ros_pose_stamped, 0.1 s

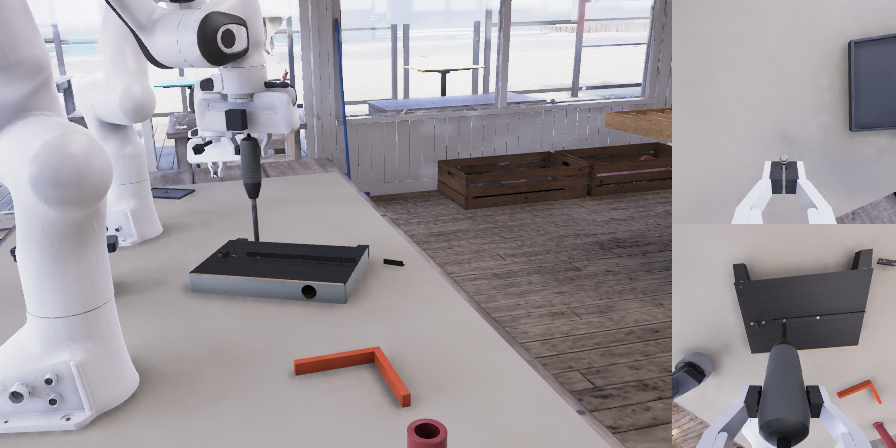R 340 -13 263, 1 3 -100, 85 -53 0, 38. L 284 716 58, -8 -28 -96, -81 58 -10, 2. Camera 260 -1189 486, 19 93 -31, 98 -21 -4
right_pose: {position: {x: 0.3402, y: -0.0130, z: 0.2631}, orientation: {x: -0.875, y: -0.484, z: -0.012, w: 0.009}}
right_gripper: {position: 0.0377}
left_pose: {position: {x: 0.2842, y: 0.7158, z: 0.0577}, orientation: {x: 0.448, y: -0.882, z: 0.106, w: 0.102}}
left_gripper: {position: 0.0021}

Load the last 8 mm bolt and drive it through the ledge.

right_pose: {position: {x: 0.3402, y: -0.0130, z: 0.2642}, orientation: {x: -0.875, y: -0.484, z: -0.012, w: 0.009}}
right_gripper: {position: 0.0000}
left_pose: {position: {x: 0.3271, y: 0.6933, z: 0.0613}, orientation: {x: 0.460, y: -0.868, z: 0.138, w: 0.128}}
left_gripper: {position: 0.0039}
